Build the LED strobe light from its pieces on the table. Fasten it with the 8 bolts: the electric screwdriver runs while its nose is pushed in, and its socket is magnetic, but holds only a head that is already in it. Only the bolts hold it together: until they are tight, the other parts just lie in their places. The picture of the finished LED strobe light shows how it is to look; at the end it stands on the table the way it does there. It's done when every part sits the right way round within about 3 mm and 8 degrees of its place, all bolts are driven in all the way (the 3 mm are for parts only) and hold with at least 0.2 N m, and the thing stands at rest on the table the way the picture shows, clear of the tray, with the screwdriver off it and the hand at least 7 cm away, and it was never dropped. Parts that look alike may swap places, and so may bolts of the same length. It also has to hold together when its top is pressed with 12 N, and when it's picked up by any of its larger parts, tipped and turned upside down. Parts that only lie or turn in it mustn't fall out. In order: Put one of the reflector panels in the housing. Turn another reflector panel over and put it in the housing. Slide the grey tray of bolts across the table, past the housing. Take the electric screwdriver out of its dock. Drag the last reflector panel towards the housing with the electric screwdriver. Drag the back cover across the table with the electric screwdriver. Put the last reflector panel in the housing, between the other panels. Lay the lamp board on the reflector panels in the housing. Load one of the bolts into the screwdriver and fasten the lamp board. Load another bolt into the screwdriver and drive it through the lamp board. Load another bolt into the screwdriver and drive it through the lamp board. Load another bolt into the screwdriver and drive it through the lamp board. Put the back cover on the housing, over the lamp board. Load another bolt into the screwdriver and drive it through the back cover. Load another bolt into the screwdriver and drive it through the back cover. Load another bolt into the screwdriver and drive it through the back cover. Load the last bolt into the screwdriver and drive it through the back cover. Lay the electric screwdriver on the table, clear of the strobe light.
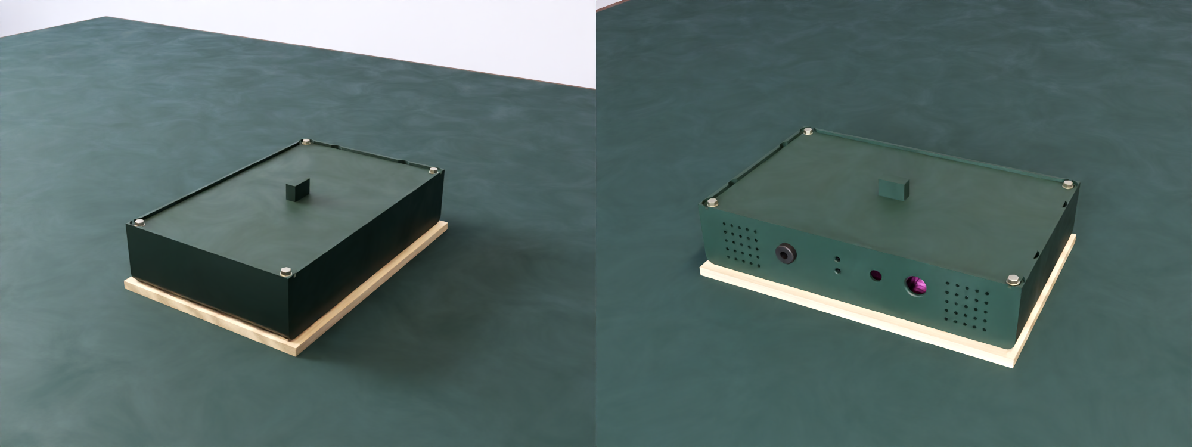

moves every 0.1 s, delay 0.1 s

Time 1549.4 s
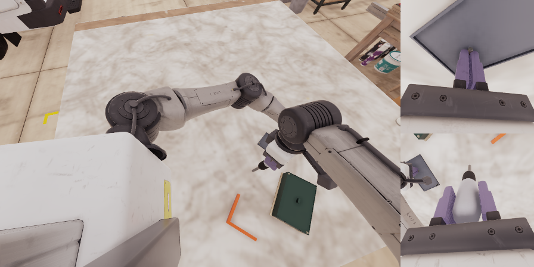C566 R557603272513597482418500443034e562541202 L611674308503600499488501599002e539596335

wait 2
R501499502 L500498500
R503497504 L500492500
R506494507 L497484499498498501500
R511491512 L492477498494494504500
R515490517 L486479498489489509500
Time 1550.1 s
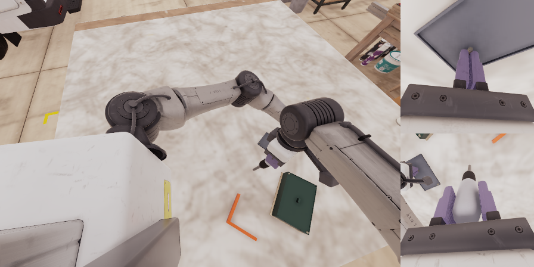C566 R559601274513597482418500443034e561541204 L610669307502600497485503599002e538593339

R517491519 L480486498484485513500
R514497516 L476493496481482515500
R508507509 L475496495481481516500
R503511502e499504503 L475496495481481516500
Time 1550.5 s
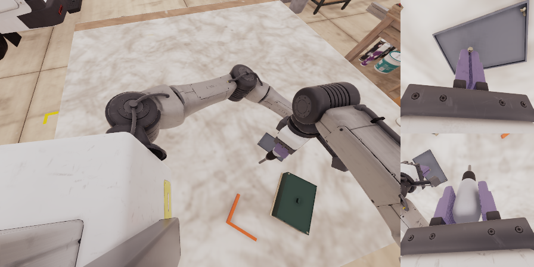C565 R565599280513598482418500443034e560542209 L603664306489597477465518592002e535594343

R501507500 L476496494480480515500
R501502500 L476495495480480515500e481510516
L477495496480481516500
L479495496481481516500
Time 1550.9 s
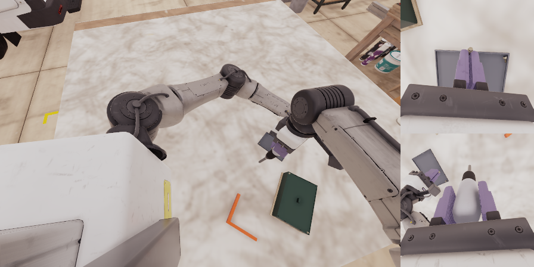C566 R566602281513598482418500443034e560543210 L592662304479581446435530570002e527599350

L478495495481481516500
L478494496480481515500
L479495498480481515500
L481494498481480515500
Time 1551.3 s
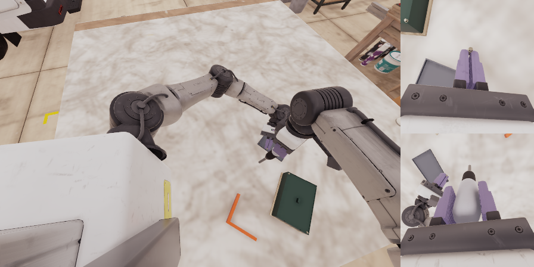C566 R566603281513598482418500443034e560543210 L582660302482557420412528539002e516604356

L481493498481480516500
L481493495481481515500
L482495491482483514500
L486498481485486511500
